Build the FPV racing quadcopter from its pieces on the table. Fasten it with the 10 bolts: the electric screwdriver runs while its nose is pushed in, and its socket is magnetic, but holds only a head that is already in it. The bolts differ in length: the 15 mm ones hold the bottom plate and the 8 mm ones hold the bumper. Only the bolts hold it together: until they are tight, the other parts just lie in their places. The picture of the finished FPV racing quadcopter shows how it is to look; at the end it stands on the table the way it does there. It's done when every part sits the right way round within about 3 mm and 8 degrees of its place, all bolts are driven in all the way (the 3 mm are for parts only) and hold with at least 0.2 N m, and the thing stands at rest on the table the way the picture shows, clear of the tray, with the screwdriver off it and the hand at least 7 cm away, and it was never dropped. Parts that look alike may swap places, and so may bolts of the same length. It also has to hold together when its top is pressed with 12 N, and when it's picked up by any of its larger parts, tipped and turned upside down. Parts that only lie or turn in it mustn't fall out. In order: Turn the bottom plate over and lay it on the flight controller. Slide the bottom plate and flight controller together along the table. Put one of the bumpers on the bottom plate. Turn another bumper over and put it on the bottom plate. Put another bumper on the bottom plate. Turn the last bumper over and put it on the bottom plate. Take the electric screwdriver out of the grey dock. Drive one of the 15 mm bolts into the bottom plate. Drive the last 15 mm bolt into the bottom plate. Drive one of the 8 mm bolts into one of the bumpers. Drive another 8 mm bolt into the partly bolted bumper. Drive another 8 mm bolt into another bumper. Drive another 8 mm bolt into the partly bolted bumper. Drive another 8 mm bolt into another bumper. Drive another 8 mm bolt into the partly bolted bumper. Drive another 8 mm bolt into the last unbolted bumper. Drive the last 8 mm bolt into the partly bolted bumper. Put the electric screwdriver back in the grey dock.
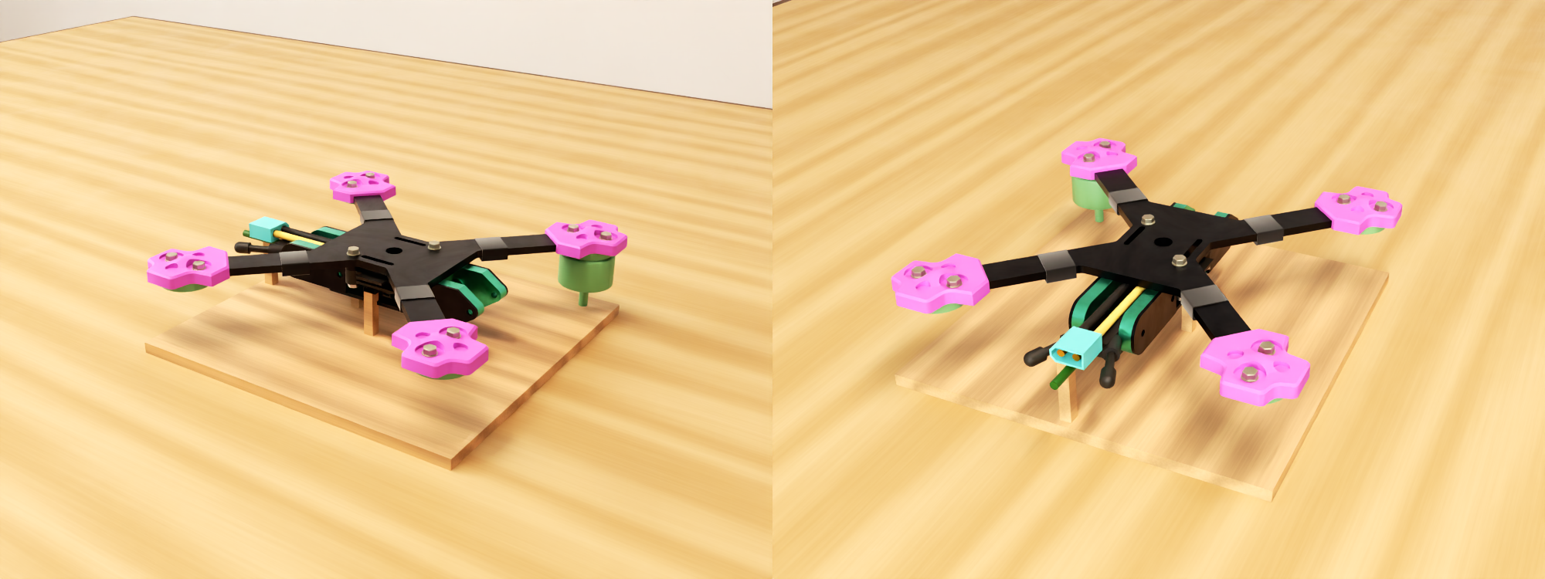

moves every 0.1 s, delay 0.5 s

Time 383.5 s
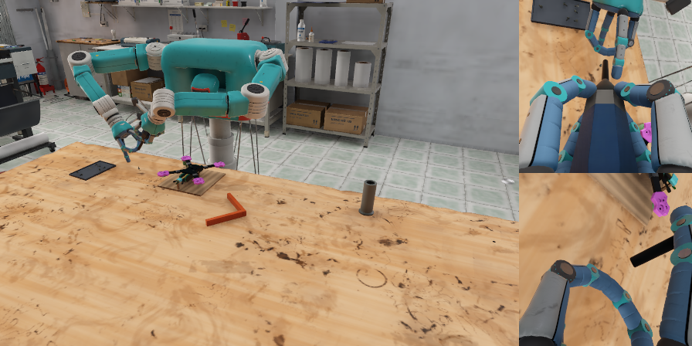C526 R380640579557574465447500415000t500498611i579500620m500503611r421500621e310570651 L399614557451567555485431571028t500520622i521500622m500479622r480500622e495581549

Ri501500499 Li465503474m497536473r536503473
Ri501500500 Li465503474m497536473r536503474
Li465503474m497536473r536503474
Li465503474m497536473r536503473
Ri500500499 Li465503474m497536473r536503473
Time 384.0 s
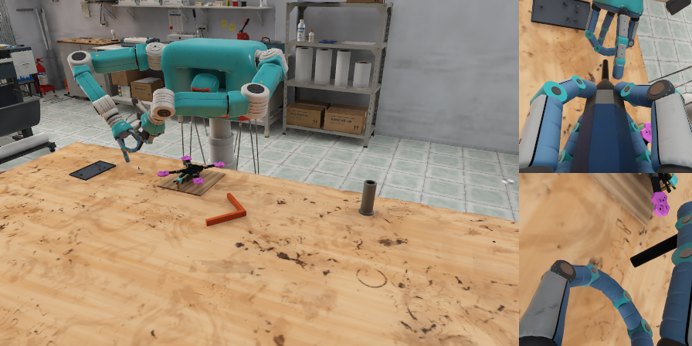C526 R380640579557574465447500415000t500498611i582500619m500503611r417500618e310570651 L399614557451567555485431571028t500520622i521500622m500479622r480500622e495581549

Ri502500499 Li465503474m497536473r536503473
Ri501500499 Li465503474m497536473r536503473
Ri499500500 Li465503474m497536473r536503473
Ri501500499 Li465503474m497536473r536503473
Ri499500500 Li465503474m497536473r536503473
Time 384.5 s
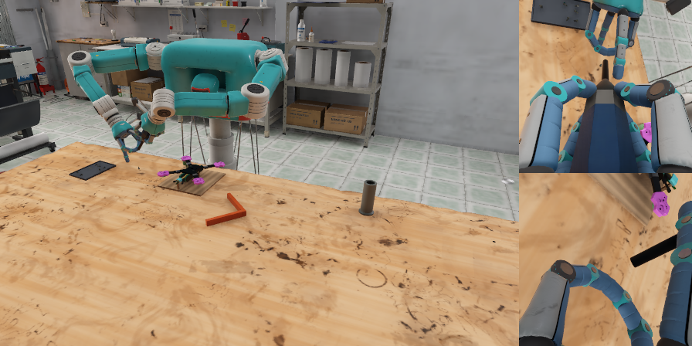C526 R380640579557574465447500415000t500498611i583500618m500503611r417500618e310570651 L399614557451567555485431571028t500520622i521500622m500479622r480500622e495581549

Li465503474m497536473r536503473
Li465503474m497536473r536503473
Li465503474m497536473r536503473
Li465503474m497536473r536502473
Li465503474m497536473r536502473
Lt499474484i465503474m497536473r536502473
Li465502474m497536473r536502473
Li465502474m497536473r536502473
Li465502474m497536473r536502473
Li465502474m497536473r536502473
Li465502474m497536473r536502473
Li465502474m497536473r536502473
Li465502474m497536473r536502473
Li465502474m497536473r536502473
Li465502474m497536473r536502473
Li465502474m497536473r536502473
Li465502474m497536473r536502473
Li465502474m497536473r536502473
Li465502474m497536473r536502473
Li465502474m497536473r536502473
Li465502474m497536473r536502473
Li465502474m497536473r536502473
Li465502474m497536473r536502473
Li465502474m497536473r536502473
Li465502474m497536473r536502473
Li465502475m497536473r536502474
Li465502475m497536473r536502474
Li465502474m497536473r536502473
Li465502474m497536473r536502473
Li465502474m497536473r536502473
Li465502474m497536473r536502473
Li465502475m497536473r536502474
Li465502475m497536473r536502474
Li465502474m497536473r536502473
Li465502474m497536473r536502473
Li465502474m497536473r536502473
Li465502475m497536473r536502474
Li465502475m497536473r536502474
Li465502474m497536473r536502473
Li465502474m497536473r536502473
Li465502474m497536473r536502473
Li465502475m497536473r536502474
Li465502475m497536473r536502474
Li465502474m497536473r536502473
Li465502474m497536473r536502473
L502496500499500500500i465502474m497536473r536502473
L507493499497500498500i465502475m497536473r536502474
R500499501501501500500t500509492i501500500m500485487 L514490499494500495500i465502475m497536473r536502474
R500500501504504500500t500504495i505500497m500491492r496500497 L523487498491500492500i465502474m497536473r536502473
R500501502509509501500t500496498i509500494m500501497r491500493 L530484496488501489500i465502474m497536473r536502473
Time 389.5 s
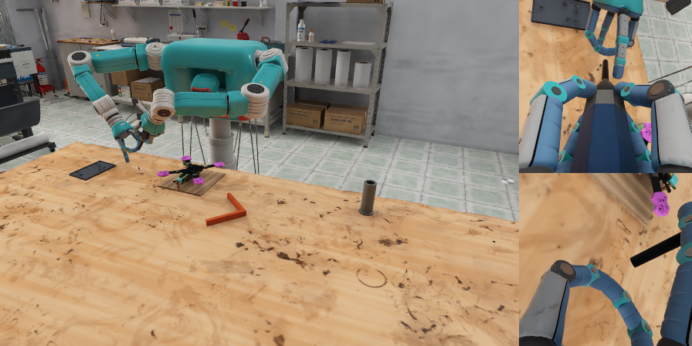C526 R380640579557574465447500415000t500498611i583500618m500503611r417500618e310570651 L399614557451567555485431571028t500520622i521500622m500479622r480500622e495581549

R501503504516516502500t500492500i511500492m500507500r489500492 L533483495486500488500i465502474m497536473r536502473
R502505504520521502500r491500493 L532483496485500487500i465502475m497536473r536502474
R502507504522525503500i506500495r494500495 L531485497485500486500i465502475m497536473r536502474
R501507505522528504500 L530487498485500486500i465502475m497536473r536502474
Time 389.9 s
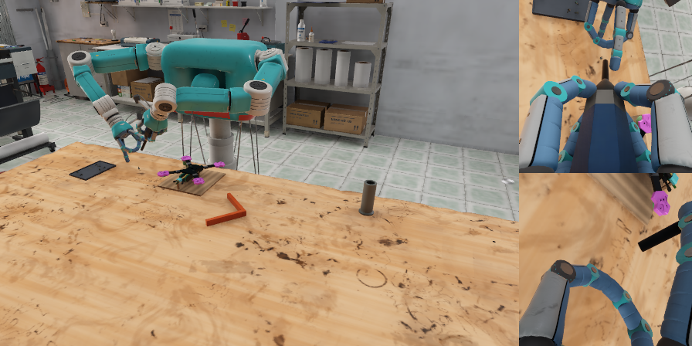C526 R380640579557575465446501416000t500498611i584500618m500503611r417500618e310570651 L403612556454573551481436575028t500520622i521500622m500479622r480500622e497578548

R501507505520529505500 L530489499485500487500i465502474m497536473r536502473
R501507504519530506500 L530490500485500487500i465502474m497536473r536502473
R501507504518531506500 L529491500486500487500i465502475m497536473r536502474
R501507504517531507500 L526493499487500489500i465502475m497536473r536502474
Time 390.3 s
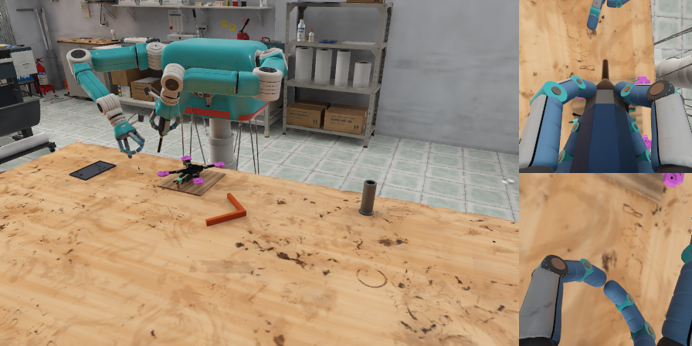C526 R380643580544585472423520439005t500490611i595500610m500509611r405500610e312567645 L419605554472591531470461587028t500520622i521500622m500479622r480500622e506563545

R501508504515531508500 L519495500491501492500i465502475m497536473r536502474
R502507504513532509500 L512495501494501495500i465502474m497536473r536502473
R501507504511531510500e515501478 L506496501497500497500i465502474m497536473r536502473
R500506504509527510500 Li465502475m497536473r536502474e500495501
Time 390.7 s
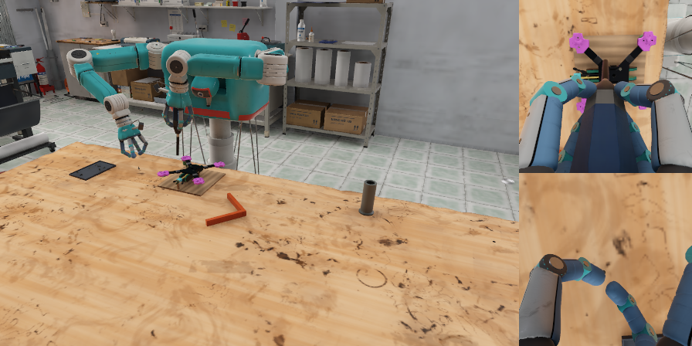C526 R380646582529594481405525479007t500490611i596500608m500510611r404500608e315566639 L431603553488598512466484593028t500520622i521500622m500479622r480500622e509555545

R501503503507520507500 Li465502475m497536473r536502474
R501500501503513505500 Li465502475m497536473r536502474
R500501502501506502500 L500499502i465502474m497536473r536502473
R500499501500502501500 Li465502474m497536473r536502473
